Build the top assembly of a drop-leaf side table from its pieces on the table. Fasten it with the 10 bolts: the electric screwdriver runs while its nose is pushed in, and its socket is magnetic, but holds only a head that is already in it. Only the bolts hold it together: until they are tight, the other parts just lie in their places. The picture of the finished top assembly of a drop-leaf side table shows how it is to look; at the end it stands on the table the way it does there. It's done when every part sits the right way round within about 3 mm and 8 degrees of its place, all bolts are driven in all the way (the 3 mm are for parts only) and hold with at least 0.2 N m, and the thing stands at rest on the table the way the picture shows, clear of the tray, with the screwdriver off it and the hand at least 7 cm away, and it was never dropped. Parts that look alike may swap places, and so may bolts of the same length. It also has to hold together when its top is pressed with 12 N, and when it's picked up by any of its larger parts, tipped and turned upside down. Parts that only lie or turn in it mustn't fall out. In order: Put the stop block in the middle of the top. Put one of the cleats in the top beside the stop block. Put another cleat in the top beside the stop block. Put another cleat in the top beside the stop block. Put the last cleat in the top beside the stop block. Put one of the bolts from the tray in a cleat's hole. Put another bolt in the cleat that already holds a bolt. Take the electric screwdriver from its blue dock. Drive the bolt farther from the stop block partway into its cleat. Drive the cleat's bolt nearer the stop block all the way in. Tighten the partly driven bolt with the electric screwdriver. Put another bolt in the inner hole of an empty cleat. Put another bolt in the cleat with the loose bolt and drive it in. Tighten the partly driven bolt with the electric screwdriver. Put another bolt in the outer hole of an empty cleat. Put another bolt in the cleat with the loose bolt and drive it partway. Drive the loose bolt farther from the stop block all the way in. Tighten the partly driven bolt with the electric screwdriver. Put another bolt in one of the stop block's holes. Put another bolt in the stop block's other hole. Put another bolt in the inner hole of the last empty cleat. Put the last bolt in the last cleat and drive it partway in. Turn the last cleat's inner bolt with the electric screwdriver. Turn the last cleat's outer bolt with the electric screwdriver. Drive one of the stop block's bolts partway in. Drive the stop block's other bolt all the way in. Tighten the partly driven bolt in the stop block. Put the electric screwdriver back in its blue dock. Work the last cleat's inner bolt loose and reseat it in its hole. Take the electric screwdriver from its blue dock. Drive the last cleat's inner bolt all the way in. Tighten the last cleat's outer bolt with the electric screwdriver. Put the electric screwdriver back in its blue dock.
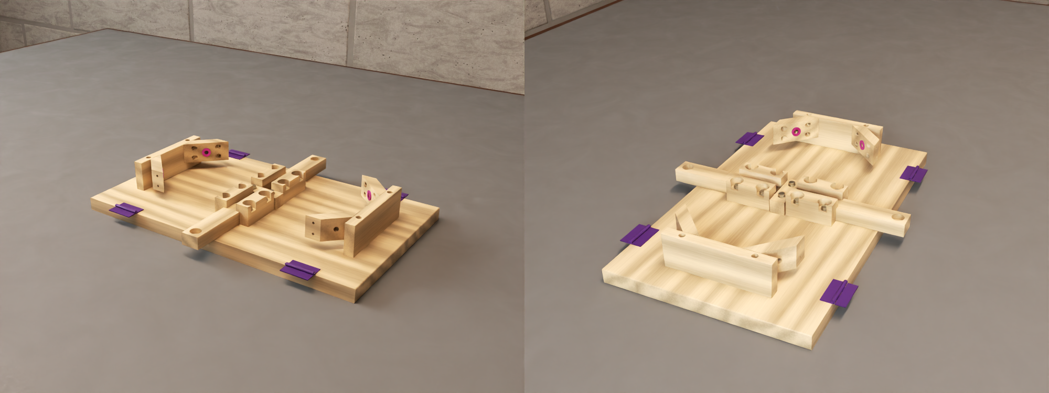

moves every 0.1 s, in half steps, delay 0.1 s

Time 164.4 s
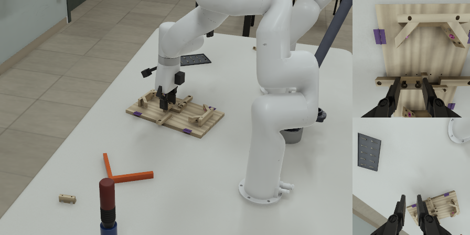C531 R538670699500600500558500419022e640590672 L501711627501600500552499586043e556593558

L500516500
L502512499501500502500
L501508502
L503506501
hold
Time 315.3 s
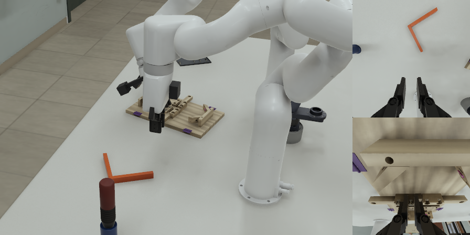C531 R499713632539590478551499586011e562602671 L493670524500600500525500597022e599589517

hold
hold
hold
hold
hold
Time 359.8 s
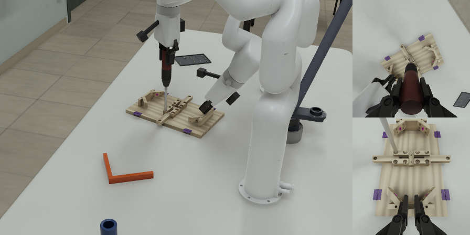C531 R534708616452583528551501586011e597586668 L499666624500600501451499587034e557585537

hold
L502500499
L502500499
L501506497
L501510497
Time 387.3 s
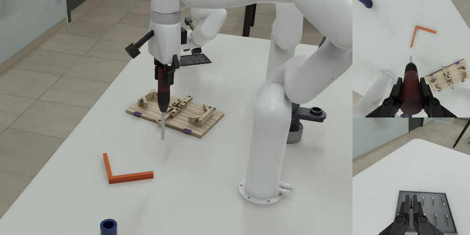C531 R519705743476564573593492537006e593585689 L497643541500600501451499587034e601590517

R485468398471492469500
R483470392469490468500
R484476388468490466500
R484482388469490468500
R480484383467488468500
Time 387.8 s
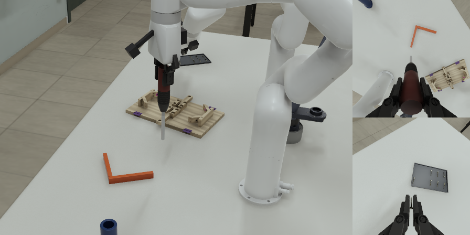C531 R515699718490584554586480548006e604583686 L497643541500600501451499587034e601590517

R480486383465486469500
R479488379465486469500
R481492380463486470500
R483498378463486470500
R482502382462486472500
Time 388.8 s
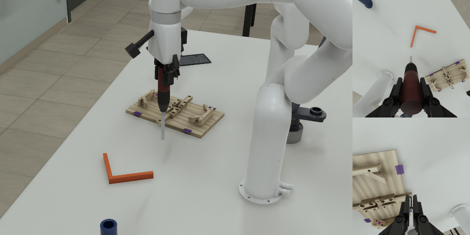C531 R506699654529595493557488582006e582589678 L497643541500600501451499587034e601590517

R486520404465490484500
R489522424471492486500
R493522450481494491500
R496526474490498495500
R499530490495500497500
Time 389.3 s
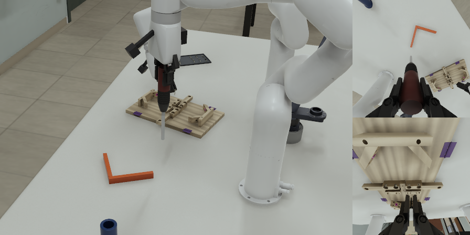C531 R504704640538590479551499586006e571595675 L497643541500600501451499587034e601590517

R501532497
R500524500
R498512501
hold
hold
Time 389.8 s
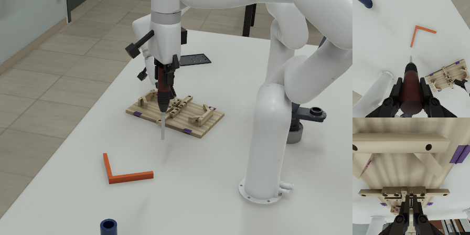C531 R503709639538590478551499586006e568597674 L497643541500600501451499587034e601590517

R500500500
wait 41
R500502500
R500506500
R500510500
R500512500
R500512500
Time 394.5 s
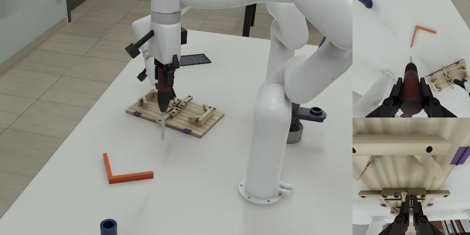C531 R503710639538590478551499586006e567597674 L497643541500600501451499587034e601590517

R502510499
R502508499
R500506500
R500506500
R500506500
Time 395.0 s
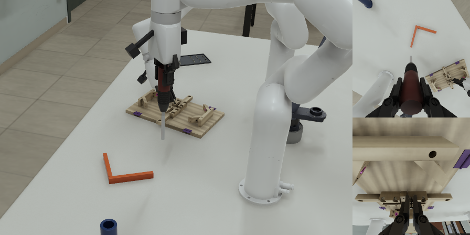C531 R504712639539590478551499586006e566598674 L497643541500600501451499587034e601590517

hold
R499502498
hold
hold
hold
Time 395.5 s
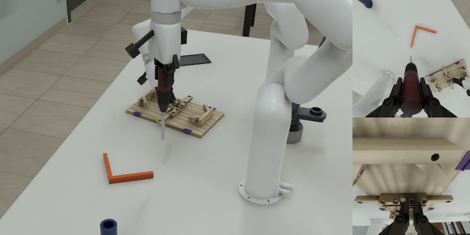C531 R503713639538590478551499586006e566598674 L497643541500600501451499587034e601590517

hold
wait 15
R501500502503500497500
hold
hold
hold
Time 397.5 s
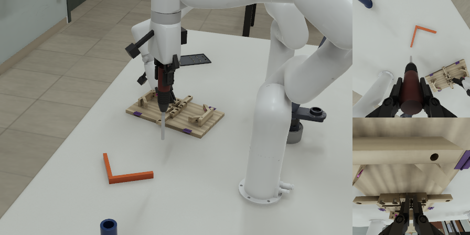C531 R503713639540589479551497586006e566598674 L497643541500600501451499587034e601590517

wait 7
R500500500498500501500
hold
R500500500498500501500
R502500499498500501500
hold
hold
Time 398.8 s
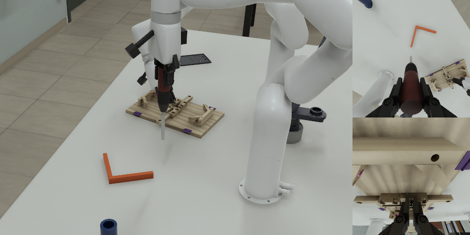C531 R504713639539589477551499586006e566598674 L497643541500600501451499587034e601590517

hold
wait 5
R500500500500500500514
R500500500500500500505
hold
hold
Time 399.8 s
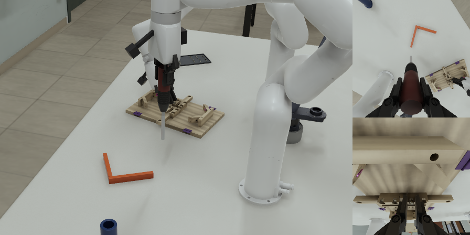C531 R504713639539589477551499586014e566598674 L497643541500600501451499587034e601590517

hold
hold
hold
hold
hold
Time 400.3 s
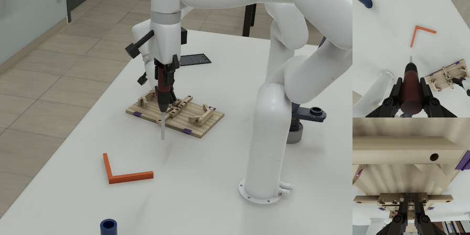C531 R504713639539589477551499586011e566598674 L497643541500600501451499587034e601590517

hold
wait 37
R500494500
R500488500
R500474500
R501466502
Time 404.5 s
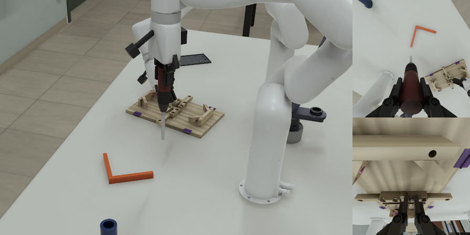C531 R504710639539589477551499586011e567597674 L497643541500600501451499587034e601590517

R501466510496496501500
R505476523490488503500
R510478545482478508500
R513478563473470513500
R518476583466462517500
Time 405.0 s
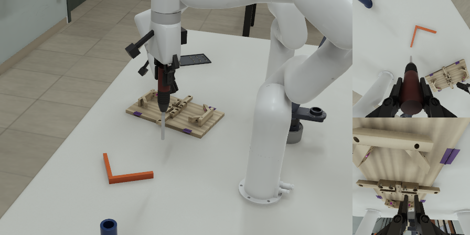C531 R506703650537588471535516592011e573593679 L497643541500600501451499587034e601590517

R523480593462454520500
R524482597461452523500
R522482602460452525500
R520486603458452528500
R521490600459452530500
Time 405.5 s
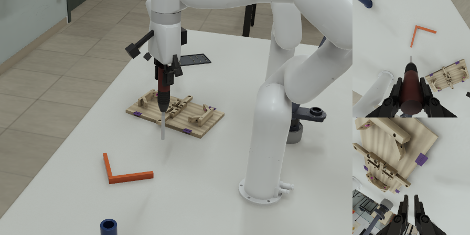C531 R512698675533583455488551585011e580589688 L497643541500600501451499587034e601590517

R522494604462454531500
R524496602462454533500
R521498600463456535500
R522502604463456537500
R520502596463458537500
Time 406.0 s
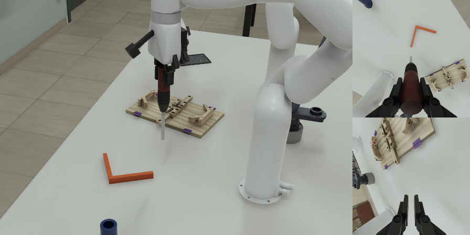C531 R517698699529577443445562555011e580591697 L497643541500600501451499587034e601590517

R524506595464460539500
R525510599465460541500
R520512598465460542500
R519518599466462544500
R520522603466464546500
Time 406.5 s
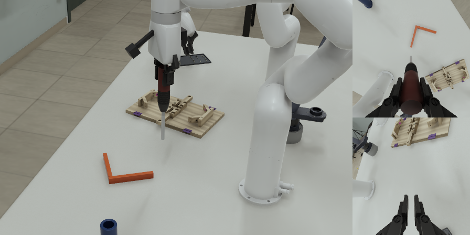C531 R523700724525567430412545512011e574598712 L497643541500600501451499587034e601590517

R519524601466466546500
R518526597468468546500
R520526584473474540500
R517524568478478536500
R512524544485484526500
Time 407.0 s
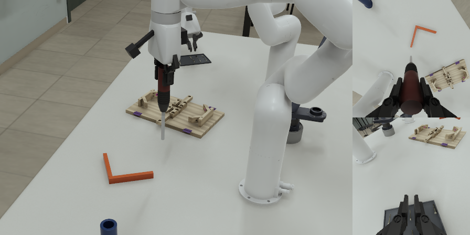C531 R529707748520556419402505479011e572614730 L497643541500600501451499587034e601590517

R506526525492490515500
R504530511495496506500
R504530505
R501524497e490510501
R499512496
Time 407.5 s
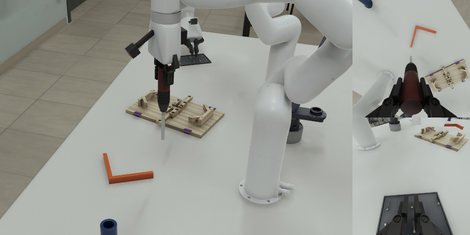C531 R529713751520554418403500476011e571620735 L497643541500600501451499587034e601590517

R499506498
hold
hold
hold
hold
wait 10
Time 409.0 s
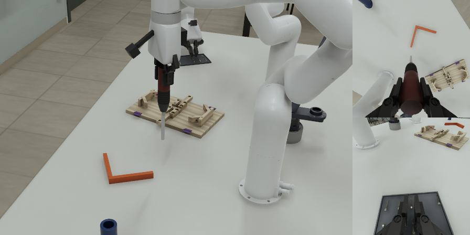C531 R529714751520554418403500476011e570620734 L497643541500600501451499587034e601590517

hold
R500502500
R499504498
R499508498
R499514498
R499518498
R499518498
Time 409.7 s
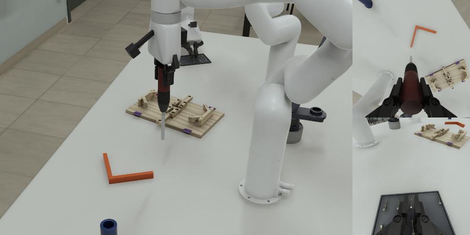C531 R529717750520554418403500476011e570621735 L497643541500600501451499587034e601590517

R500514500500498500500
R502510499
hold
R500502500500500500489
hold
hold
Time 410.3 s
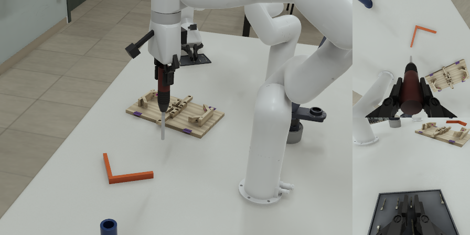C531 R529718750521554418403500475011e569623735 L497643541500600501451499587034e601590517

hold
R501498502
hold
R500502500
hold
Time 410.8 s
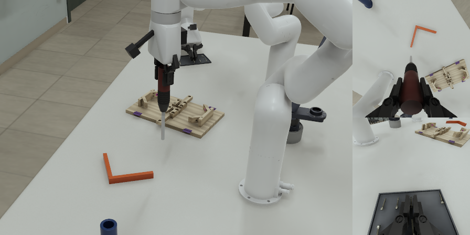C531 R529718750521554418403500475006e569623736 L497643541500600501451499587034e601590517

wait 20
R501500497
R499494498
R499482498
R498464501
R500454500502502499500
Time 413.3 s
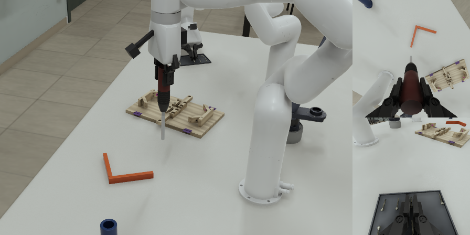C531 R529715750521554419403500475006e570621735 L497643541500600501451499587034e601590517

R500454492503504495500
R496460480507506487500
R491468459512512477500
R487472439521518468500
R486474421527526460500
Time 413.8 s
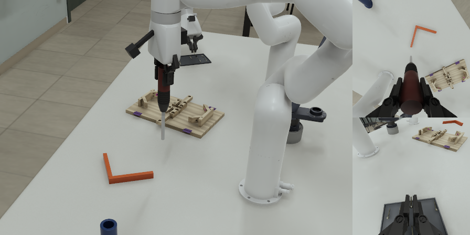C531 R528706744522557421402513482006e571610726 L497643541500600501451499587034e601590517

R484472411532530454500
R485474404534534454500
R482478403536536453500
R480482404536538455500
R479482408535538458500
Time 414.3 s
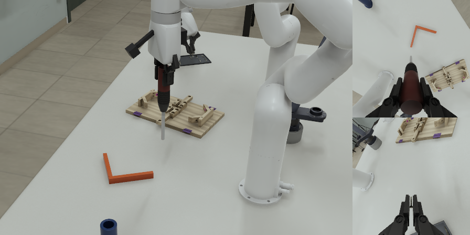C531 R523699718527569433419554523006e576595707 L497643541500600501451499587034e601590517

R478484404537540459500
R479488406538540461500
R479490406536542461500
R479492406537544463500
R480496402539546465500
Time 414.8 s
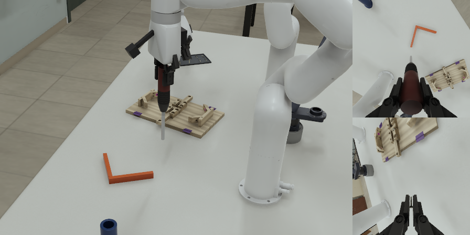C531 R518696696531578445454562563006e581589694 L497643541500600501451499587034e601590517

R479500406540544468500
R479502406538546469500
R479506406539548471500
R481508405542548472500
R483512407542548474500
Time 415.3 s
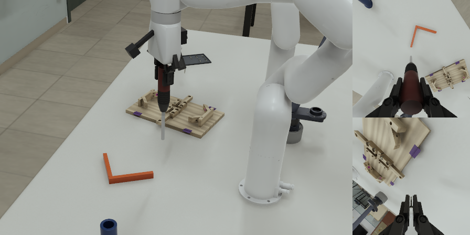C531 R512697671535585461502541591006e581589686 L497643541500600501451499587034e601590517

R483514407541548477500
R481516414538546482500
R484514423535540485500
R487514439528532489500
R492518461518522492500
